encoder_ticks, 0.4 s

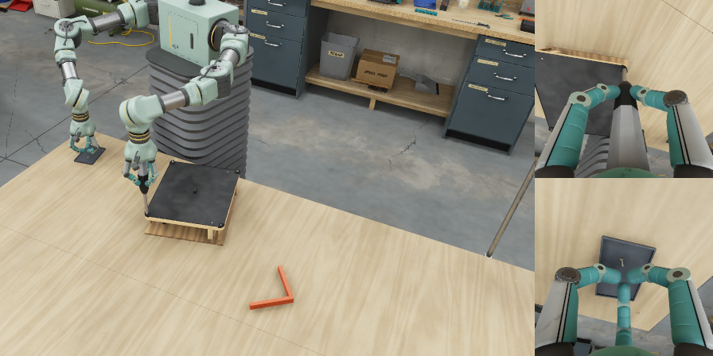R joints 85 21 -119 85 -112 69 -54, 515 -124 31, 0 0 -100, 18 -98 0, 10, tips 0 -13 132, 11 7 133, -12 7 133. L joints 93 36 -96 49 -120 106 -40, 636 371 227, 2 2 -100, 94 -35 1, 21, tips 0 18 145, 13 -7 146, -19 -13 145. Torso joints 393. Base. Camera 1358 1321 1162, -65 -45 -61, -61 79 8
3014,2292,696,3012,776,2838,1435,10,0,-13,132,11,7,133,-12,7,133,3102,2453,957,2608,681,3251,1591,21,0,18,145,13,-7,146,-19,-13,145,393,0,0,2048

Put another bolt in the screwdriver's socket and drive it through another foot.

3013,2289,697,3006,780,2840,1429,10,0,-12,133,11,6,133,-11,6,133,3077,2449,960,2596,685,3232,1592,6,0,1,136,-11,7,129,4,2,132,392,0,0,2048
